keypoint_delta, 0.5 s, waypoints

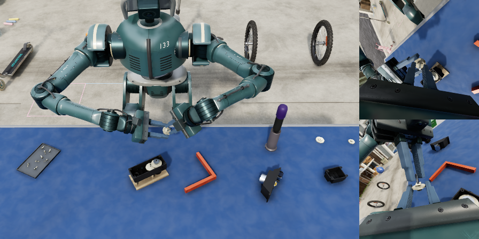R -60 893 802, 92 39 11, -2 33 -94, 33. L -40 867 793, -57 76 32, 53 63 -57, 18. Base. Camera 1035, -1 72 69, 100 1 0

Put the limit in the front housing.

R500500500500502495500498506 L500500500495494505505506495
